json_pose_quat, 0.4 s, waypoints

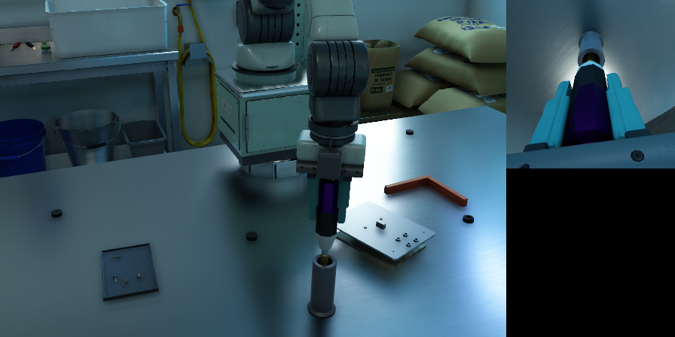R 558 -144 953, 0 0 -100, 53 85 0, 33. Camera 1160 -483 1364, -84 30 -44, 34 94 -1
{"arm": {"position": [0.558, -0.144, 0.953], "rotation": [0.002, -0.276, -0.961, -0.002], "gripper": 0.033}}

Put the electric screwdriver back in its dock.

{"arm": {"position": [0.558, -0.143, 0.929], "gripper": 0.022}}
